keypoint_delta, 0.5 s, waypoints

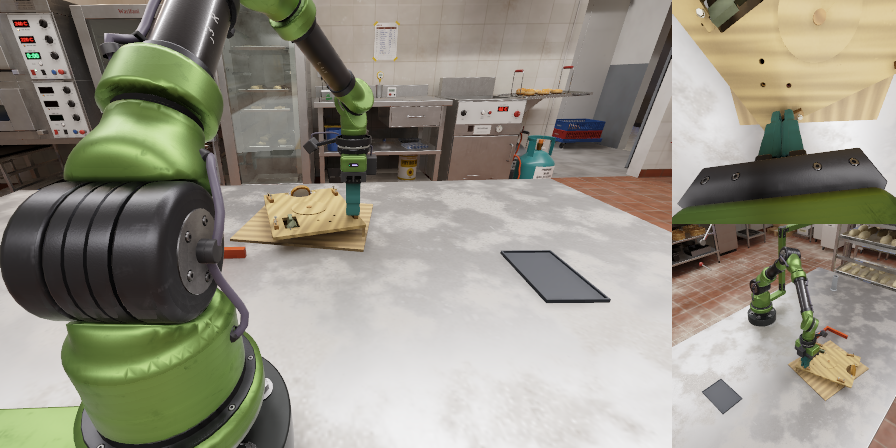R 33 256 621, 0 100 0, 5 0 100, 5. Camera 314, -1 43 90, 100 1 0

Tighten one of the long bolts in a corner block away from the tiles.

R501500501495500490503500510
